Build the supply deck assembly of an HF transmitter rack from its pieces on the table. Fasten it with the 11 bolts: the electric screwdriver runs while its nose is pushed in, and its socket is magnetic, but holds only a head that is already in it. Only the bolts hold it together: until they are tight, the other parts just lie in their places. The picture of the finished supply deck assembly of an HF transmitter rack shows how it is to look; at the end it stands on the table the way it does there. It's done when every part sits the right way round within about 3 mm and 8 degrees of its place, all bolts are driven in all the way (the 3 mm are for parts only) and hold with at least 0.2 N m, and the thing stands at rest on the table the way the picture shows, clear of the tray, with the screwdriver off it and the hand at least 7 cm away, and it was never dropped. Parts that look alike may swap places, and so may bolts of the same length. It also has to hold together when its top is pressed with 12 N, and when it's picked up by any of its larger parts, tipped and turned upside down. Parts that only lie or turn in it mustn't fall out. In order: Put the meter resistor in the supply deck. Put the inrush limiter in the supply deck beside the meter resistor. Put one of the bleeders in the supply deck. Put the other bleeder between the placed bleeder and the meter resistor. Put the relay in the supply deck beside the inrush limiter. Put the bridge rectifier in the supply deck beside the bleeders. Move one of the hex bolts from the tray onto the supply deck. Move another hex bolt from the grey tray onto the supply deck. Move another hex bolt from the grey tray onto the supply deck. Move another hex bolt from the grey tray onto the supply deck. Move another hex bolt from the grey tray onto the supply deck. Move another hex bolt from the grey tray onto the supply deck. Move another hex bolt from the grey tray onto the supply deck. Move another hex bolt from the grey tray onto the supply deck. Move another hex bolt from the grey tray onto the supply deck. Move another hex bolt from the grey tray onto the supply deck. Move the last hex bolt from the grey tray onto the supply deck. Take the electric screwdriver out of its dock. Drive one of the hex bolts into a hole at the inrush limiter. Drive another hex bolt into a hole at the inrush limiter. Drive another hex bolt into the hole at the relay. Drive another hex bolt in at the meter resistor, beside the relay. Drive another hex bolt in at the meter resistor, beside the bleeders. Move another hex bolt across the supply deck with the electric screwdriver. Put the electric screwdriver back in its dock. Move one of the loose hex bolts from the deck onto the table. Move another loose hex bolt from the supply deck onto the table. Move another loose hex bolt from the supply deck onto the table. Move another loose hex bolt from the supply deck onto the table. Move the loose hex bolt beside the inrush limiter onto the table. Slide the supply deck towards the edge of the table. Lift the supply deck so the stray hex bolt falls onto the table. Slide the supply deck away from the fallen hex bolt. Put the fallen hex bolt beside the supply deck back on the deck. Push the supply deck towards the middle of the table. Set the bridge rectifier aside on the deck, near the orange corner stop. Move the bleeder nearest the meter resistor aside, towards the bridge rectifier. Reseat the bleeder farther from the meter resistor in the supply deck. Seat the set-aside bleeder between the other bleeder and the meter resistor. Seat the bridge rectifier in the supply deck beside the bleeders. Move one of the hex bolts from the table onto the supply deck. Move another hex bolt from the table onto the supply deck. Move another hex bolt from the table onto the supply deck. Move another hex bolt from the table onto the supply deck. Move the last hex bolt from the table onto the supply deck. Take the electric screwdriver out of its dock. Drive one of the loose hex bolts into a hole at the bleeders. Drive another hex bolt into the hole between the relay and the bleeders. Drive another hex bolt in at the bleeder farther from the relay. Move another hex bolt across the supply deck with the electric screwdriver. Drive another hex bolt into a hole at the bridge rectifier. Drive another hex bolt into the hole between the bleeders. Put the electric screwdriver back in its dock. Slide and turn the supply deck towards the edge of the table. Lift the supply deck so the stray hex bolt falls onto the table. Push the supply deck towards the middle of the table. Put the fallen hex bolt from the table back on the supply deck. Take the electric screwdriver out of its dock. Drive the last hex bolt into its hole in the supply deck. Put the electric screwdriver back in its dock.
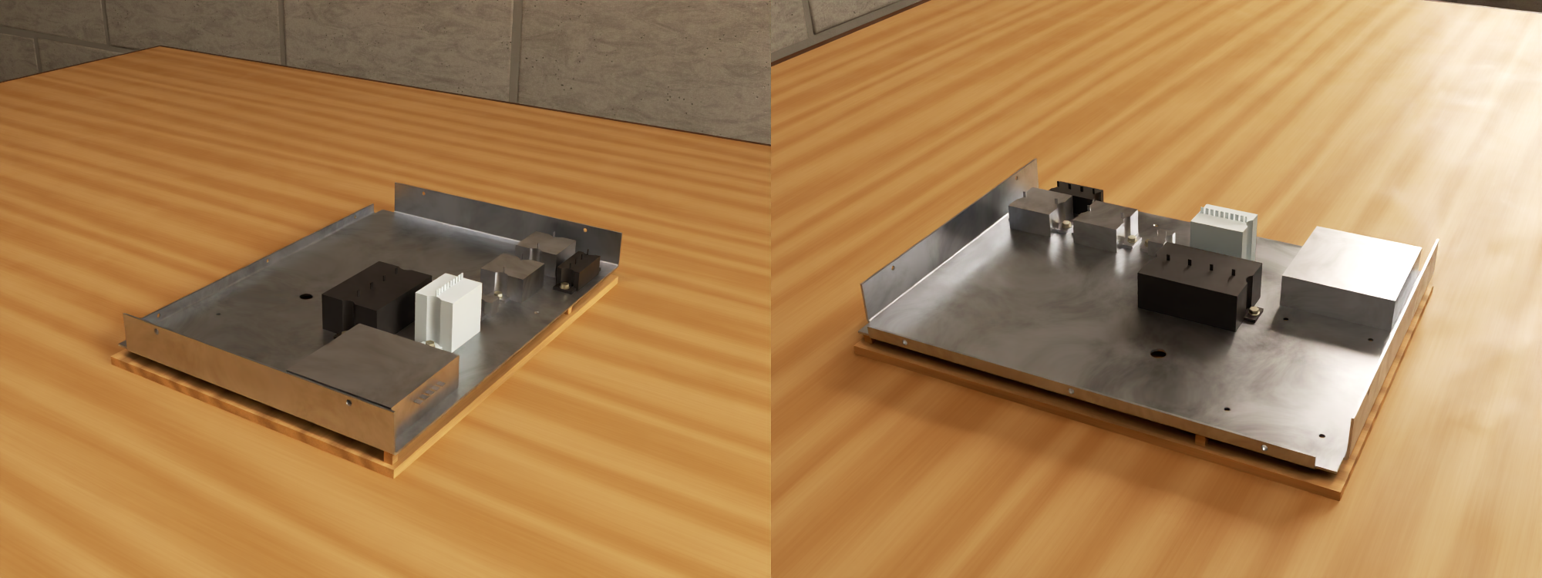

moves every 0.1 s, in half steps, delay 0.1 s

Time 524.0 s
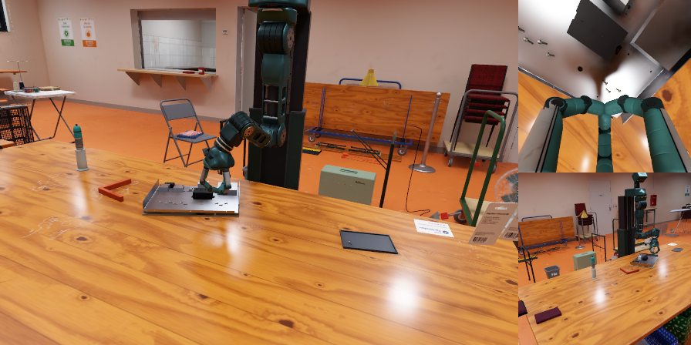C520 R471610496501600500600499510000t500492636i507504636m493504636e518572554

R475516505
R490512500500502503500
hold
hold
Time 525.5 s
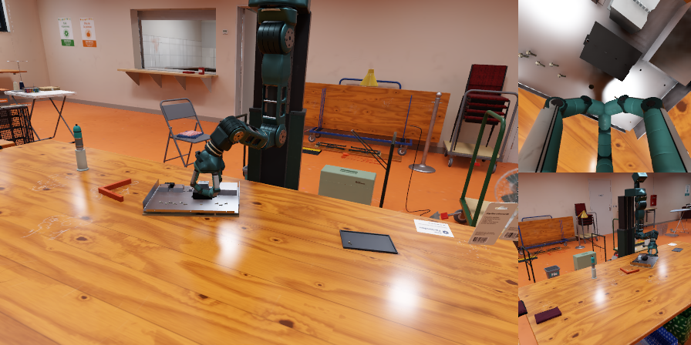C520 R465614498499600500600501505000t500492636i507504636m493504636e518572553

R499514498
R499522498
R502528499
R502530499
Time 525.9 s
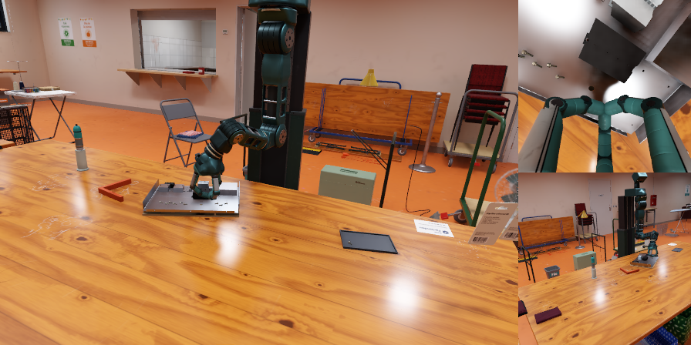C520 R465617497499600500600501505000t500492636i507504636m493504636e518572553

R499526498500500500500
R499518498
R499512498
hold
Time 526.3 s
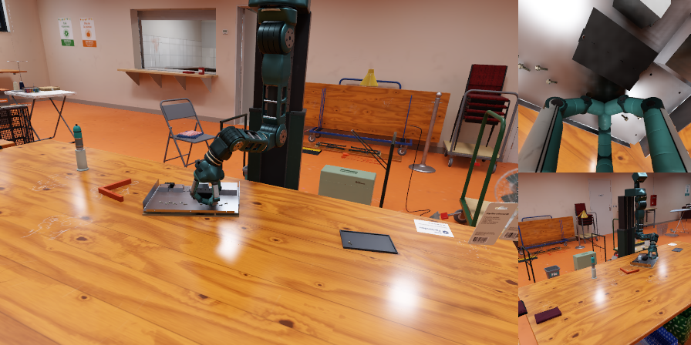C520 R465622497500600501600500505000t500492636i507504636m493504636e518572553

R500504500
Rt500499499i499499498m501500498
Rt500495500i504502500m496502500
Rt500493501i506504501m493504501
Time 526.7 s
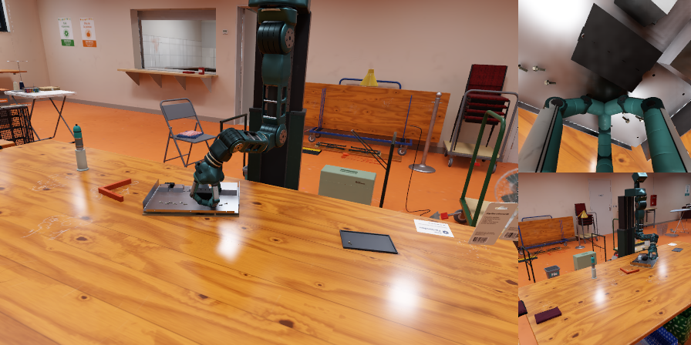C520 R465623497499600500600501505000t500492636i507504636m493504636e518572553

Rt500494501i507504501
Ri504502501
Ri503501500
Rt500499500
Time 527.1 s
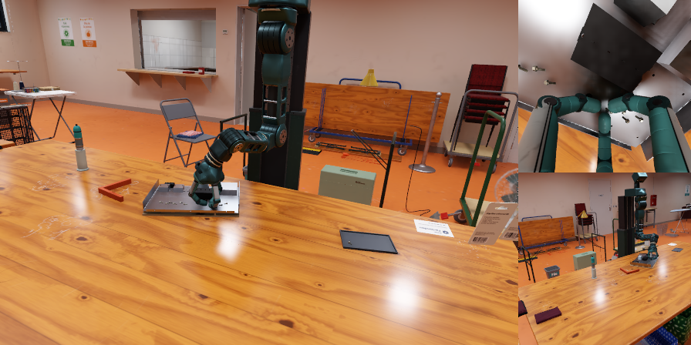C520 R465623497499600500600500505014t500485636i513508636m487508636e518572553

hold
hold
Ri499500500
hold
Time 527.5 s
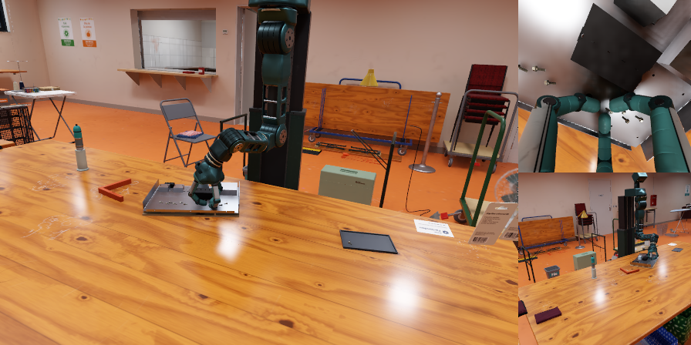C520 R465623497500600500600500505015t500484636i514508636m487508636e518572553

hold
hold
hold
Rm499501501
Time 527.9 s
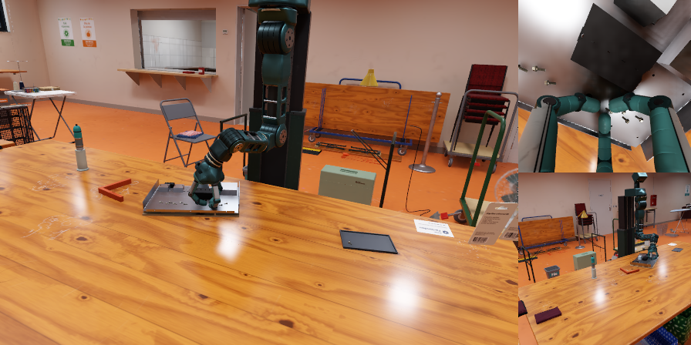C520 R465623497500600500600500505015t500484636i514508636m487508636e518572553

R500498500
R499492498
R500480497
R500468497
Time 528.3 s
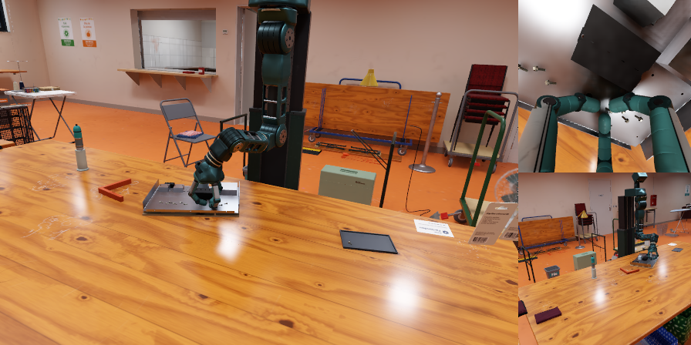C520 R465622497500600500600500505016t500484636i514508636m486508637e518572553

R504456499500498500500m501500499
R510446500500496500500
R526448494500490500500
R544458487502482499500
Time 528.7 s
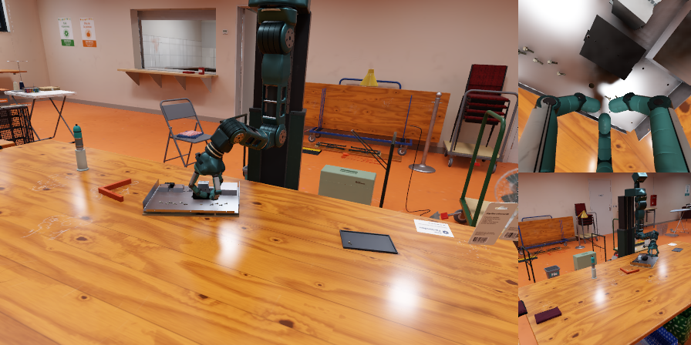C520 R466614497499600500600501506015t500484636i514508636m486508636e517572553

R567474481502472499500
R586484475500464500500
R599490472500458500500
R605490473500456497500
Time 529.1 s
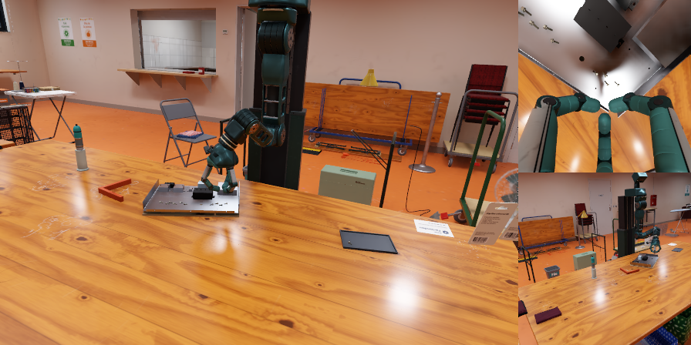C520 R479607493499600500597501525015t500484636i514508636m486508636e517572556

R605492473500454497500
R605494473500454497500
R603498471500454497500
R605498470499454498500
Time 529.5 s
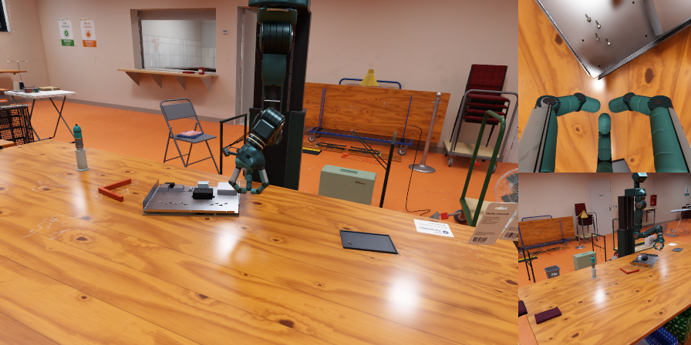C520 R501605487498600501584501555015t500484636i514508636m486508636e515571558

R607498469499456498500
R608496470500456497500
R609496469500454497500
R608498470500454497500
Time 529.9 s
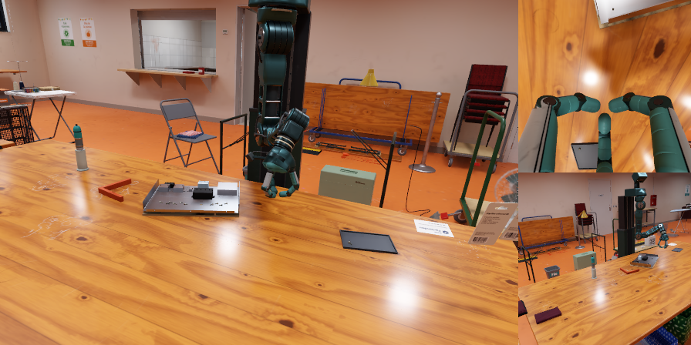C520 R523604481498600500562501579015t500484636i514508636m486508636e514572552

R609498469500454497500
R608496467500454497500
R607496469500456497500
R606496471500456497500
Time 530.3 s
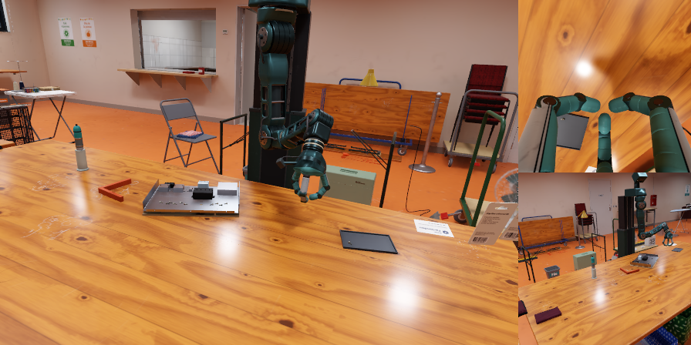C520 R545604474499600500532501595015t500484636i514508636m486508636e519572543

R606494474499454498500
R605494473499454498500
R606498471500456497500
R602502470500456497500
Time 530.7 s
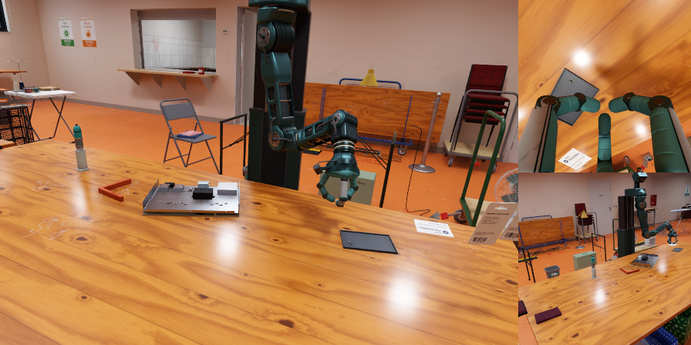C520 R568603469499600500500500600015t500484636i514508636m486508636e528569533

R589502473499460498500
R575500477499468498500
R553498482500478497500
R534498487500486497500
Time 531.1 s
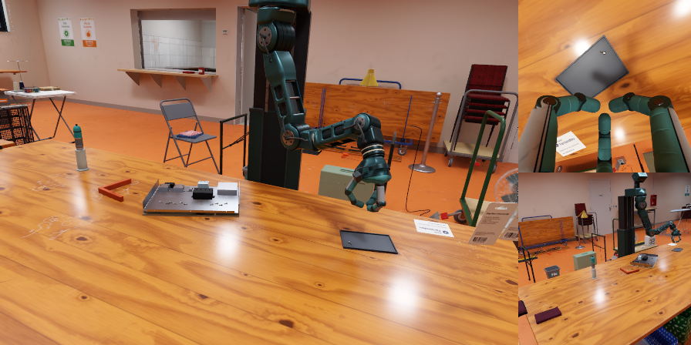C520 R587603463499600500472500596015t500484636i514508636m486508636e538565525

R516500494499492498500
hold
R500500500
hold
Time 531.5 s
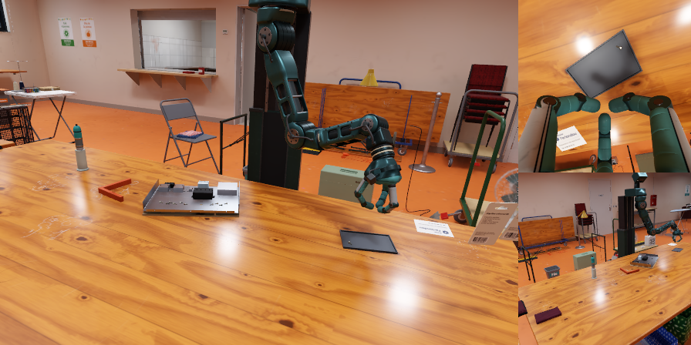C520 R592603461500600499465501594015t500484636i514508636m486508636e541564523

hold
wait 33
R497500497500506500500
R495500494500514500500
R490502491500526500500
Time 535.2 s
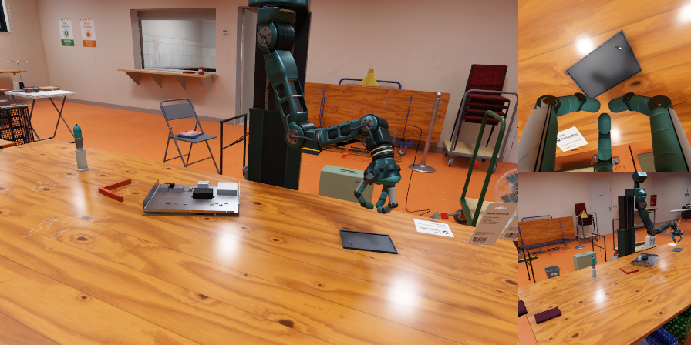C520 R591603461500600499468501595015t500484636i514508636m486508636e541564523

R485504489500538500500
R482506484500552500500
R479506484500562500500
R477508482500568500500
